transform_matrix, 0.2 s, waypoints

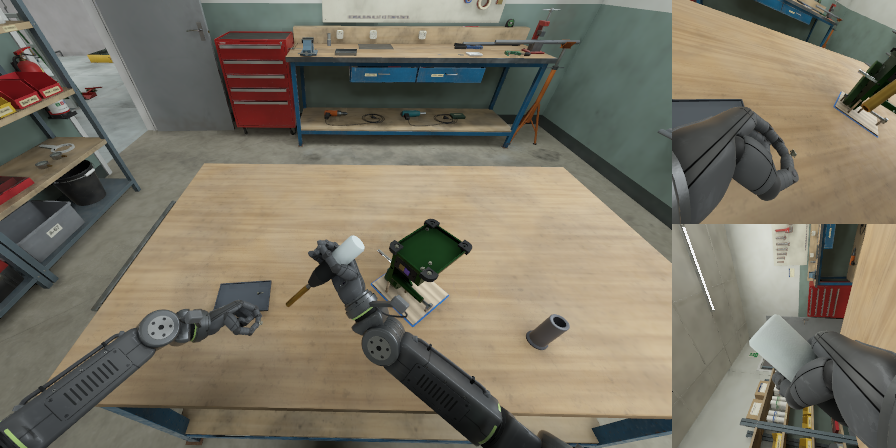R 457 32 299, 15 74 66, 98 -4 -17, 0, tips 15 43 98, 17 45 104, 4 35 100, -11 40 102, -24 57 92. L 412 179 75, -21 -84 -51, -97 10 24, 0, tips 16 -33 90, 16 -44 91, 6 -37 54, -8 -36 48, -18 -34 44. Base. Camera 135 2 670, 72 0 -69, 0 -100 0
right matrix: 0.099 0.984 0.146 0.457 -0.676 -0.041 0.736 0.032 0.730 -0.172 0.661 0.299; gripper: 0.000; thumb: 0.015 0.043 0.098; index: 0.017 0.045 0.104; middle: 0.004 0.035 0.100; ring: -0.011 0.040 0.102; little: -0.024 0.057 0.092
left matrix: 0.153 -0.966 -0.210 0.412 -0.539 0.096 -0.837 0.179 0.828 0.241 -0.506 0.075; gripper: 0.000; thumb: 0.016 -0.033 0.090; index: 0.016 -0.044 0.091; middle: 0.006 -0.037 0.054; ring: -0.008 -0.036 0.048; little: -0.018 -0.034 0.044
base: 0.000 0.000 0.000

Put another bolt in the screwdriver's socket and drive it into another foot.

right matrix: 0.100 0.984 0.149 0.457 -0.674 -0.043 0.738 0.032 0.732 -0.174 0.659 0.299; thumb: 0.022 0.068 0.080; index: 0.016 0.017 0.087; middle: 0.004 0.035 0.099; ring: -0.010 0.039 0.102; little: -0.024 0.056 0.092
left matrix: 0.202 -0.960 -0.193 0.407 -0.504 0.067 -0.861 0.176 0.840 0.271 -0.471 0.077; thumb: 0.016 -0.036 0.088; index: 0.016 -0.042 0.089; middle: 0.005 -0.037 0.054; ring: -0.009 -0.036 0.048
